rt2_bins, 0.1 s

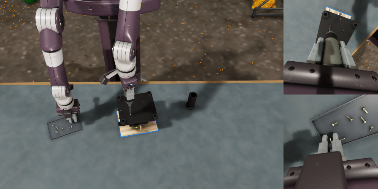R 488 -202 29, 0 0 -100, 14 -99 0, 12. L 526 73 278, -1 2 -100, -95 -30 1, 36. Base. Camera 1145 117 1101, -59 1 -81, 2 100 -1

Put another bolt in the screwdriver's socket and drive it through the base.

0 128 128 128 128 128 128 223 128 128 127 128 128 128 185 128 128 128
